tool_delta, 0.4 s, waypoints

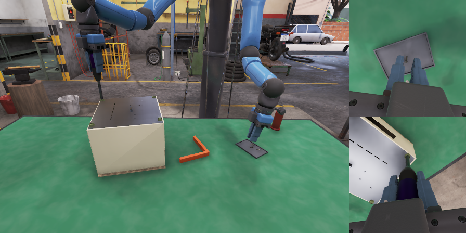R -304 157 702, 0 100 0, -86 0 51, 31. L 340 431 644, -15 99 -1, -2 1 100, 16. Base. Camera 492, 0 46 89, 100 -1 0

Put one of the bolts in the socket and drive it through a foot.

R501499498500500500490 L500500500 B500500500
